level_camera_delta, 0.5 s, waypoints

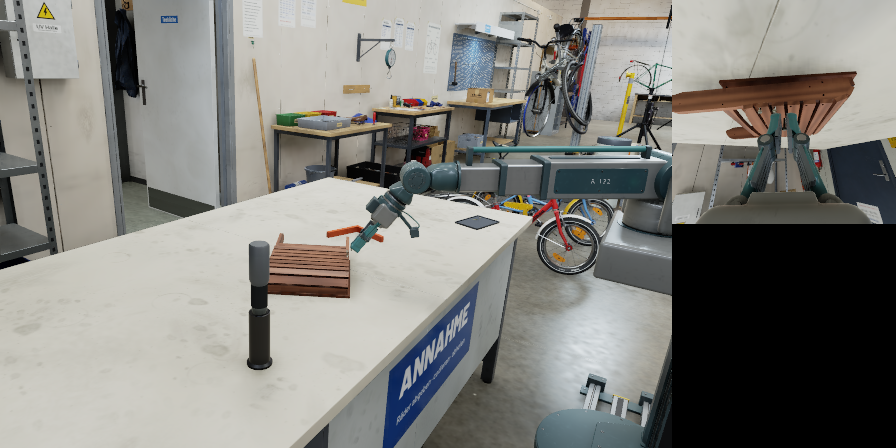R 75 446 1192, -58 81 2, -5 -1 -100, 6. Base. Camera 540, 1 31 95, 100 -4 0

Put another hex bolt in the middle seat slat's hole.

R491517489501498502497
